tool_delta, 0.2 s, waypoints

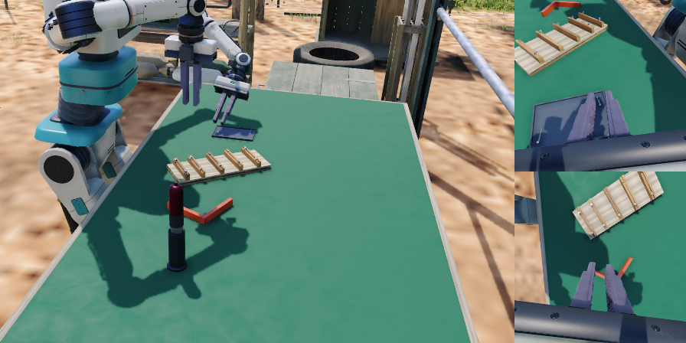R -148 551 1425, 0 100 1, 97 0 -24, 18. L -91 790 1857, -29 61 -74, -95 -11 28, 18. Base. Camera 1598, 3 47 88, 100 -6 0

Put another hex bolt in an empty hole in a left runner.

R500500500 L495499508503504498500 B500500500
